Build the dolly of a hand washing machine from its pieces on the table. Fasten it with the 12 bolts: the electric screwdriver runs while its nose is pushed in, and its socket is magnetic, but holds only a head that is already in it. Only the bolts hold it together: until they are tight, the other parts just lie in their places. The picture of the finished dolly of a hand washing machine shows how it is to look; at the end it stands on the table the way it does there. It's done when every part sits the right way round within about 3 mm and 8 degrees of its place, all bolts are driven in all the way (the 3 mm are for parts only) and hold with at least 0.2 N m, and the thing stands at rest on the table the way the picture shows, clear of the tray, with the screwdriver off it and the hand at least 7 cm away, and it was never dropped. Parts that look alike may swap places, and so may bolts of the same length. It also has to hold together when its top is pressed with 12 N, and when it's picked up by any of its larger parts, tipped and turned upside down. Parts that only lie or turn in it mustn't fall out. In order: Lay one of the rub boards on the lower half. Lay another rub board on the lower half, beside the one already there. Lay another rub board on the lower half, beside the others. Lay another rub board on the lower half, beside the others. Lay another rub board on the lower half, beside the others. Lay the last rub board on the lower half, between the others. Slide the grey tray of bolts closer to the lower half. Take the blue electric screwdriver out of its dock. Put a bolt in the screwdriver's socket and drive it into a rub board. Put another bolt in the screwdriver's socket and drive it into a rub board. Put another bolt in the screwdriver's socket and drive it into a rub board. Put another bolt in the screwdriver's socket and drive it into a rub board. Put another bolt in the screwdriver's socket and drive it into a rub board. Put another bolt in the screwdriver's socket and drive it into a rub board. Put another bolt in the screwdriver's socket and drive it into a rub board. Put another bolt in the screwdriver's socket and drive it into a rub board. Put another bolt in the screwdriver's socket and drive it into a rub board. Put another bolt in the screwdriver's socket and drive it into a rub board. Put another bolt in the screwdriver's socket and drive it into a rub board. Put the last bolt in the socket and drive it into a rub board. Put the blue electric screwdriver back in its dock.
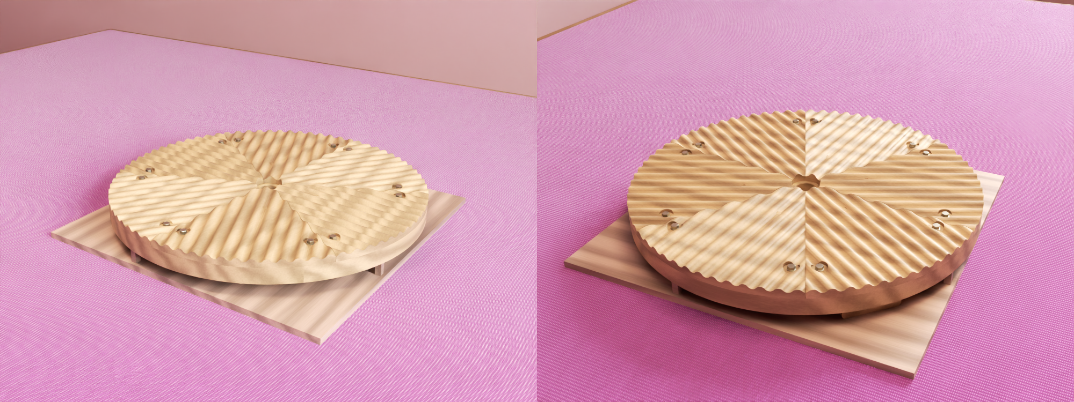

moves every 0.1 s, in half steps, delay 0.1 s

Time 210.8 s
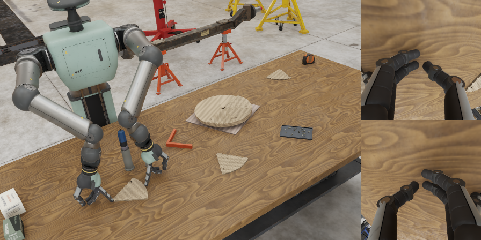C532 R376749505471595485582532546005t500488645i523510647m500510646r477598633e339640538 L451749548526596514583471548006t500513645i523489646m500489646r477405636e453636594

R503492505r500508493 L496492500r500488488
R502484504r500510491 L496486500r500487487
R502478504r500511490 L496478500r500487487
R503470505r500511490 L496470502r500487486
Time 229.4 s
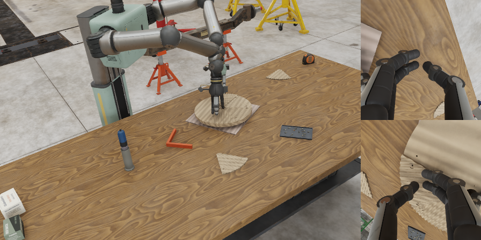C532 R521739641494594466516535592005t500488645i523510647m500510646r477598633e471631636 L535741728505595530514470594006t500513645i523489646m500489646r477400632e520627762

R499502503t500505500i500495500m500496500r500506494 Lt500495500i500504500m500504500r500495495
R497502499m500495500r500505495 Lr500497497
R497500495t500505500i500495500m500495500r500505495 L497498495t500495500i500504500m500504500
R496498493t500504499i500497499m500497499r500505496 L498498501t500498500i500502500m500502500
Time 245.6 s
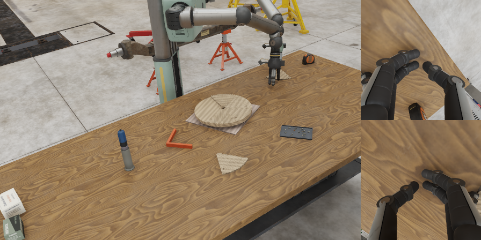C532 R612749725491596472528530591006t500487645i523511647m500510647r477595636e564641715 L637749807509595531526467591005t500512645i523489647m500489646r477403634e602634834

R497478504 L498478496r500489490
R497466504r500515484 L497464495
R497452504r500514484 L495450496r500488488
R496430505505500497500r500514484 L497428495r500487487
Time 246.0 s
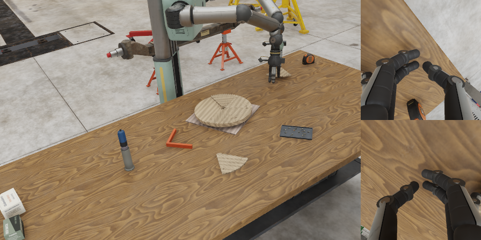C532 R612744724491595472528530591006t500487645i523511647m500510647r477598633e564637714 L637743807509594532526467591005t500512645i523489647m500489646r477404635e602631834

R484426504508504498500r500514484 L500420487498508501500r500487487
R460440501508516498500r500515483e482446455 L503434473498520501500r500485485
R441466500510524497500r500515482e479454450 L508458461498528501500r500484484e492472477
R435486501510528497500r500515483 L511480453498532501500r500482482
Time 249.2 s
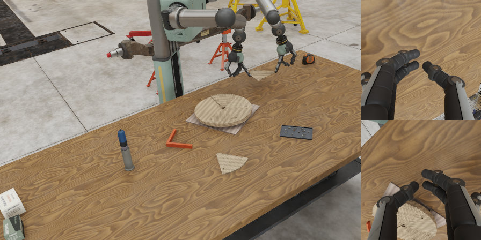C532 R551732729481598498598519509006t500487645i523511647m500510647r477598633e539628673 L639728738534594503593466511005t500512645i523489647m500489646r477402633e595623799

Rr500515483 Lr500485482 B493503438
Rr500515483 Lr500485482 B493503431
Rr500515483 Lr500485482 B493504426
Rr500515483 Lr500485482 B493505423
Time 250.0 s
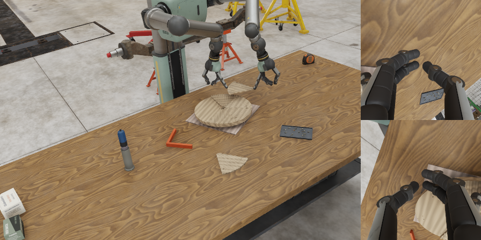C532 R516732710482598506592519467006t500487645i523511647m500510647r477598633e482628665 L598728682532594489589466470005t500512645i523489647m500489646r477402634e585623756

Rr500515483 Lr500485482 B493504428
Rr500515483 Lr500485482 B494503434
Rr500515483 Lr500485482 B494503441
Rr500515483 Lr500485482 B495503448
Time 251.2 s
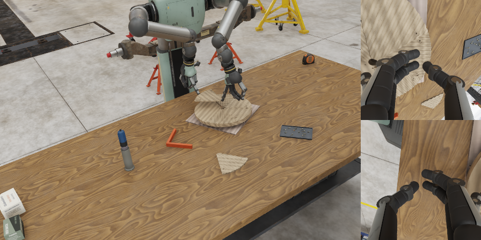C532 R484732707485598512576519438006t500487645i523511647m500510647r477598633e433628677 L553728652527594479574466442005t500512645i523489647m500489646r477402634e562623725

Rr500515483 Lr500485482
Rr500515483 Lr500485482
Rr500515483 Lr500485482
Rr500515483 Lr500485482
Rr500515483 Lr500485482
Rr500515483 Lr500485482
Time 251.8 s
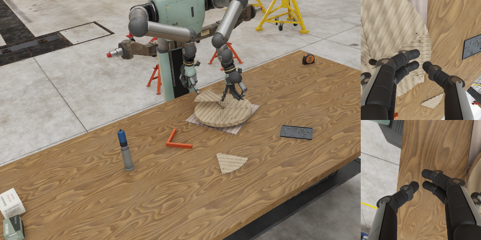C532 R484732707485598512576519438006t500487645i523511647m500510647r477598633e433628677 L552728652527594479574466442005t500512645i523489647m500489646r477402634e563623725

Rr500515483 Lr500485482
Rr500515483 Lr500485482
Rr500515483 Lr500485482
Rr500515483 Lr500485482
Rr500515483 Lr500485482
Rr500515483 Lr500485482
Rr500515483 Lr500485482
Rr500515483 Lr500485482
Rr500515483 Lr500485482
Rr500515483 Lr500485482
Rr500515483 Lr500485482
Rr500515483 Lr500485482
Rr500515483 Lr500485482
Rr500515483 Lr500485482
Rr500515483 Lr500485482
Rr500515483 Lr500485482
Rr500515483 Lr500485482
Rr500515483 Lr500485482
Rr500515483 Lr500485482
Rr500515483 Lr500485482
Rr500515483 Lr500485482
Rr500515483 Lr500485482
Rr500515483 Lr500485482
Rr500515483 Lr500485482
Rr500515483 Lr500485482
Rr500515483 Lr500485482
Rr500515483 Lr500485482
Rr500515483 Lr500485482
Rr500515483 Lr500485482
Rr500515483 Lr500485482
Rr500515483 Lr500485482
Rr500515483 Lr500485482
Rr500515483 Lr500485482
Rr500515483 Lr500485482
Rr500515483 Lr500485482
Rr500515483 Lr500485482
Rr500515483 Lr500485482
Rr500515483 Lr500485482
Rr500515483 Lr500485482
Rr500515483 Lr500485482
Rr500515483 Lr500485482
Rr500515483 Lr500485482
Rr500515483 Lr500485482
Rr500515483 Lr500485482
Rr500515483 Lr500485482
Rr500515483 Lr500485482
Rr500515483 Lr500485482
Rr500515483 Lr500485482
Rr500515483 Lr500485482
Rr500515483 Lr500485482
Rr500515483 Lr500485482
Rr500515483 Lr500485482
Rr500515483 Lr500485482
Rr500515483 Lr500485482
Rr500515483 Lr500485482
Rr500515483 Lr500485482
Rr500515483 Lr500485482
Rr500515483 Lr500485482
Rr500515483 Lr500485482
Rr500515483 Lr500485482
Rr500515483 Lr500485482
Rr500515483 Lr500485482
Rr500515483 Lr500485482
Rr500515483 Lr500485482
Rr500515483 Lr500485482
Rr500515483 Lr500485482
Rr500515483 Lr500485482
Rr500515483 Lr500485482
Rr500515483 Lr500485482
Rr500515483 Lr500485482
Rr500515483 Lr500485482
Rr500515483 Lr500485482
Rr500515483 Lr500485482
Rr500515483 Lr500485482
Rr500515483 Lr500485482
Rr500515483 Lr500485482
Rr500515483 Lr500485482
Rr500515483 Lr500485482
Rr500515483 Lr500485482
Rr500515483 Lr500485482
Rr500515483 Lr500485482
Rr500515483 Lr500485482
Rr500515483 Lr500485482
Rr500515483 Lr500485482
R505498497r500515483 Lr500485482
R504508498r500515483 L489510508r500485482
R500518500r500515483 L487522509r500485482
R498530501r500515483 L483536511r500485482
R498536501499500498500r500515483 L482542512r500485482
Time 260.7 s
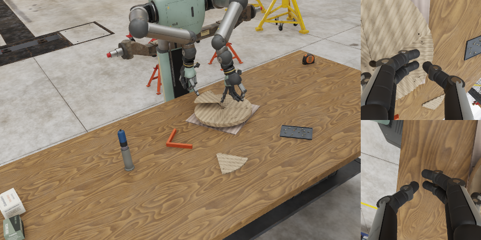C532 R483735707485598512576519438006t500487645i523511647m500510647r477598633e433630677 L552731653527594479574466442005t500512645i523489647m500489646r477402633e562624725

R502524499506500506500r500515483 L483538511r500485482
R506502494513498516500r500515483e541492505 L490526510r500485482
R509492495509498513500r500515483 L493514508r500485482
Rr500515483 Lr500485482
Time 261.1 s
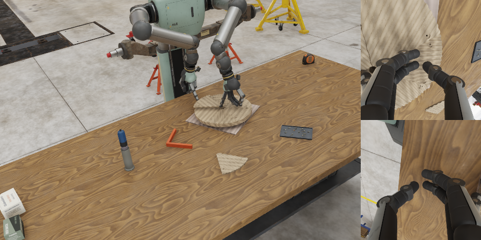C532 R482739708477595519574530439006t500487645i523511647m500511647r477598633e437633677 L550738653527594479574466442005t500512645i523489647m500489646r477402633e561629724

Rr500515483 Lr500485482
Rr500515483 Lr500485482
Rr500515483 Lr500485482
Rr500515483 Lr500485482
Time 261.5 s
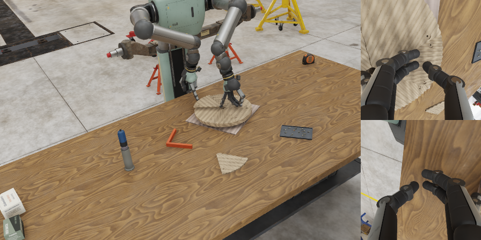C532 R482739708476595520573531440006t500487645i523511647m500511647r477598633e439632678 L550738653527594479574466442005t500512645i523489647m500489646r477402633e561630724

Rr500515483 Lr500485482
Rr500515483 Lr500485482
Rr500515483 Lr500485482
Rr500515483 Lr500485482
R507496496r500515483 Lr500485482
Rr500515483 Lr500485482
Rr500515483 Lr500485482
R507498496r500515483 Lr500485482
R511500494r500515483 L497502506r500485482
R514502492r500515483 L499504503r500485482e504514500
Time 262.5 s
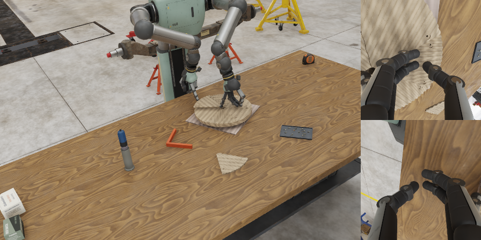C532 R482739708476595520573531440006t500487645i523511647m500511647r477598633e440632678 L550738653527594479574466442005t500512645i523489647m500489646r477402633e561630724

R513502495r500515483 L497504504r500485482
R510502497r500515483 L497504506r500485482e504516500
Rr500515483 L493504508r500485482
R505498497t500503500i500497500m500497500r500509491 L494502506t500498500i500503500m500502500r500491491
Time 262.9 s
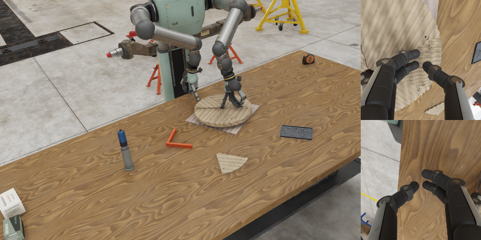C532 R483740707476595520573531440006t500487645i523511647m500511647r477599633e441633678 L551739653527594479574466442005t500512645i523489647m500489646r477402633e562632724

Rt500505500i500495500m500495500r500505495 L495502503t500496500i500505500m500504500r500494494
R504498498i500495500m500495500r500505496 L498500501t500496500i500505500m500504500r500495495
R500498500t500505500i500495500m500495500 L503498501t500496500i500505500m500505500r500495495
R497498504t500506498i500495498m500495498r500505496 L504498500t500499500i500502500m500501500
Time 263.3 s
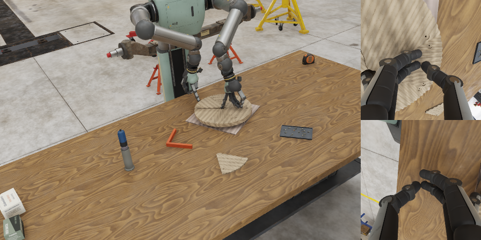C532 R484741707477595519574530439000t500491645i523506647m500507647r477598633e441633678 L551740652526594479574467441000t500509645i523493647m500492646r477403634e562633724

R494496506499500498500t500516492i500487494m500486494r500501499 L503496501t500490495i500509496m500508496r500496497
R490498508t500517491i500488494m500486493 L501494502t500488494i500509495m500509495r500497497
R488504511t500508496i500497498m500493496r500500499 L501486502t500495497i500503498m500504498r500496496
R486506512t500495501i500510503m500501499r500504496 L500480504t500504501i500492502m500497500r500497497
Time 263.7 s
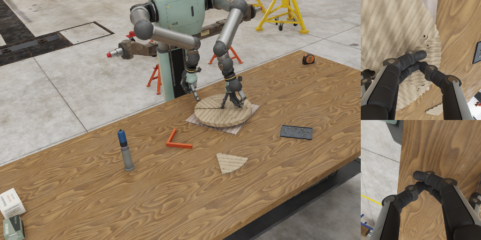C532 R482740708477596519574529439000t500498642i523495642m500506647r477598633e439633677 L552739652525594479574467441000t500504643i523501643m500494646r477401632e562633724

R491502509t500489503i500516505m500504500r500504496 L498476505t500508502i500487503m500495501r500497497
Rm500504500r500505495 L497478506t500508502
R499498503
L499496503t500503501i500498501
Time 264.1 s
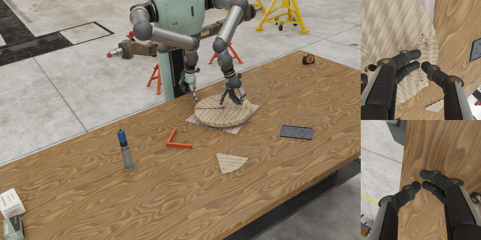C532 R481741709477596519574529439003t500490644i523509646m500510647r477598634e438633677 L551735653525594479574467441003t500511644i523490646m500490646r477398629e563630724

hold
L499498503
hold
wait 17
R499486503 L501492502
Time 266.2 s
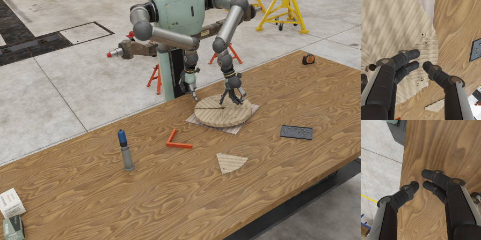C532 R481741709477596519574529439006t500488645i523510647m500511647r477598633e438633677 L551735653525594479574467441005t500513645i523489647m500489647r477398629e563629724

R497472504t500499500i500501500 L502488504
R496462497497498499500t500495500i500505500m500504500 L502484508500498500500
R498460488t500492500i500508500m500508500 L505482513500496500500
R498472462492496498500t500489500i500511500m500510500 L512484521499492503500
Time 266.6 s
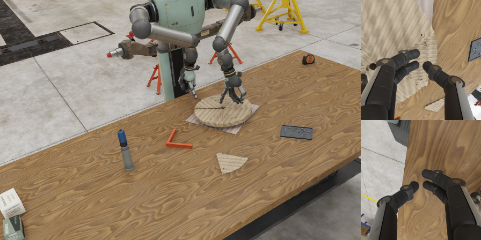C532 R480736709478596518574529440008t500487645i523512647m500512647r477598633e436630677 L551733653526595480574467441005t500513645i523489647m500489647r477398629e564628725

R499490436486492496500t500488500i500512500m500512500 L516492530501488502500
R500498416483488493500t500488500i500512500m500512500e488478502 L523496538501482502500
R498500405483486493500t500488500i500512500m500512500 L523498542501480502500
R496498402480486493500t500488500i500512500m500512500 L526496547502480504500
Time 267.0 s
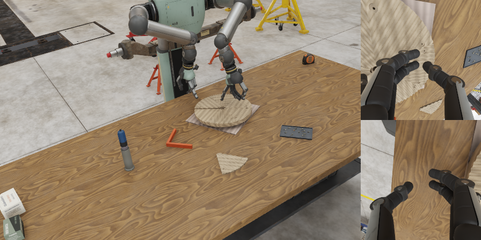C532 R480733696480598509579521442032t500475645i523524647m500524647r477598633e433625677 L555731659526595482579468448005t500513645i523489647m500489647r477398629e569626727

R497498403478488494500i500508500 L527496549502480504500
R500498404478488494500e492490502 L526496552501478502500
R502500403479486495500 L524496553501478502500e530494518
R507500405479486495500t500498500 L523496551501478502500
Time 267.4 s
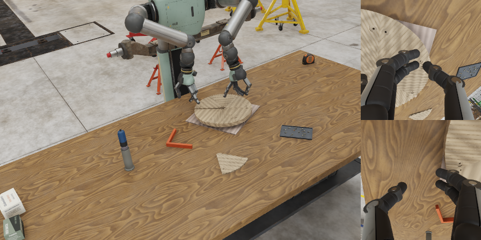C532 R480733673485599492585509448054t500464645i523535647m500535647r477598633e430622678 L561731669527595487587470461005t500513645i523489647m500489647r477398629e578625731

R510500406479488495500 L521498550501476502500
R513502406477488495500 L519498551501474502500
R515502407477486495500e498524496 L517496552501474502500
R522500406477486496500 L512494555503472501500
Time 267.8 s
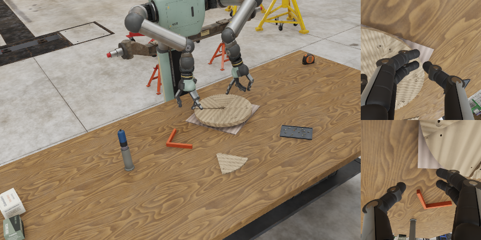C532 R482734652490597476590499456056t500463645i523536647m500536647r477598633e430623678 L565730680527596492593472478005t500513645i523489647m500489647r477398629e585624736

R527500408477486496500 L506494556502468499500e509490509
R532500409475486496500 L499494553502468499500e497478504
R536500412475486496500e521534497 L495496553502468499500e493476499
R537502414476486497500 L488496550502466499500e489478497
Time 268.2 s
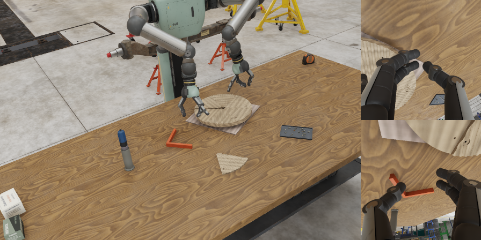C532 R488734630496591460594490466056t500463645i523536647m500536647r477598633e432627677 L567729692528596499596472499005t500513645i523489647m500489647r477398629e588622739

R541502412476486497500 L484496545502468499500
R546502413474486498500e538542502 L485498543501472497500e488490495
R549502414474486498500 L486496537501474497500e484482495
R544502421477488499500 L489496529502478499500
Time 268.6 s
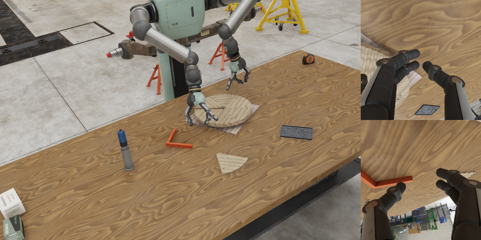C532 R497735610501583444596484478056t500462645i523536647m500536647r477598633e439634677 L564729702529596506593471521005t500513645i523489647m500489647r477398629e586618738

R539500433478490498500e536548508 L490496524502484499500
R530500451485492497500 L493498520502488499500
R518500467490494499500 L494498515499492498500
R510496485 L496498509500496500500
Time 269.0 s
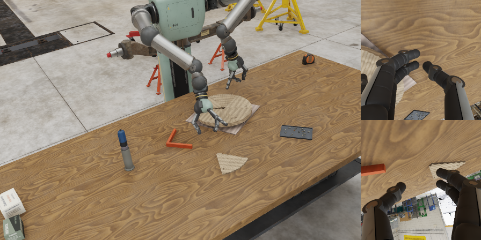C532 R505735594506574433597481488056t500462645i523536647m500536647r477598633e446643679 L562729707529595511589469533005t500513645i523489647m500489647r477398629e585617738

hold
R499498503
hold
hold
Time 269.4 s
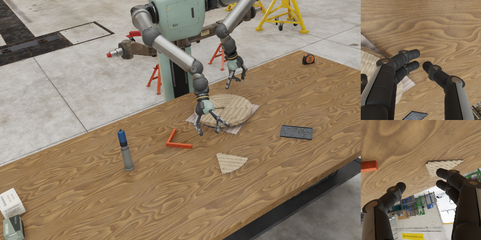C532 R507735592507572431598481490056t500462645i523536647m500536647r477598633e447644679 L562729708528595511589469535005t500513645i523489647m500489647r477398629e586617739

B501497502
B503490507
B506481512
B509473518
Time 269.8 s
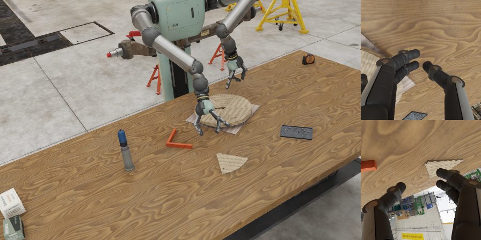C532 R507735591508572431598481491056t500462645i523536647m500536647r477598633e447644678 L561729708528595512588470536005t500513645i523489647m500489647r477398629e585617738

B511465523
B514458528
B516452532
B518447536
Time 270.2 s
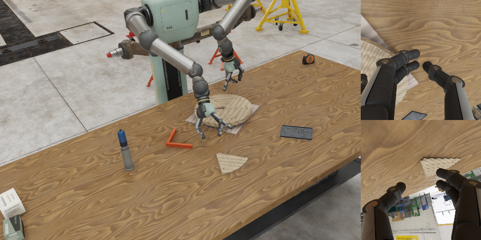C532 R509735584513572432598481497056t500462645i523536647m500536647r477598633e444644666 L555729704527595514586469541005t500513645i523489647m500489647r477398629e577617736

B520443538
B522438541
B522436543
B523434545
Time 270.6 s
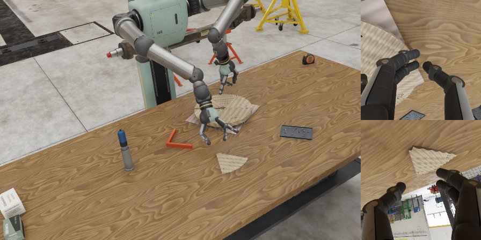C532 R515735572520572434598480509056t500462645i523536647m500536647r477598633e440644646 L547729696526595517580469551005t500513645i523489647m500489647r477398629e564617731

L498498501 B523435544
R499498503 B523435543
B522438542
B521441540
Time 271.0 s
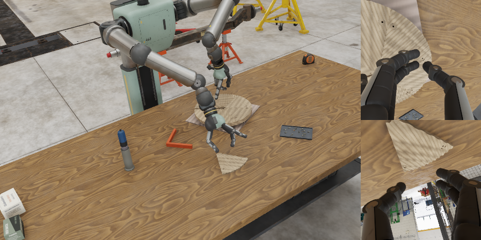C532 R523735558529572438596480522056t500462645i523536647m500536647r477598633e439644622 L537728686523595520573469561005t500513645i523489647m500489647r477398629e551617723

B519444538
B517448535
B516453531
B513460527
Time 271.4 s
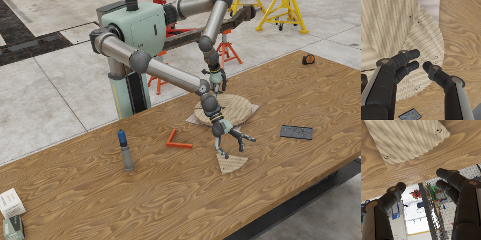C532 R531735548536573441592480533056t500462645i523536647m500536647r477598633e440644602 L531729677521595523565469569005t500513645i523489647m500489647r477398629e540617715

B511468522
B508476517
B505484510
B502492505
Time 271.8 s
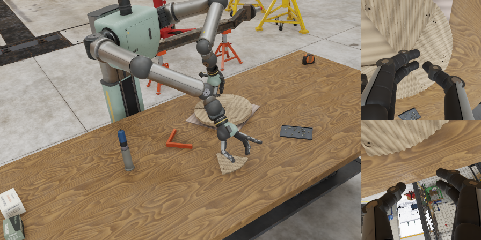C532 R537735542540573444590480539056t500462645i523536647m500536647r477598633e443644590 L528728671519595524560469574005t500513645i523489647m500489647r477398629e534617710

hold
hold
hold
hold
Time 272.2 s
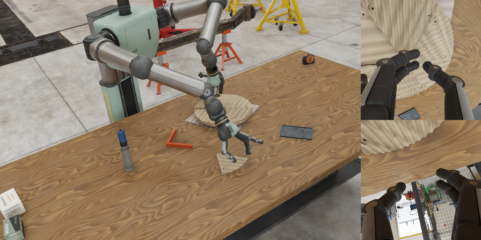C532 R537735542541572444590480540056t500462645i523536647m500536647r477598633e443644588 L527728670519595524559469574005t500513645i523489647m500489647r477398629e533617709

hold
hold
hold
hold
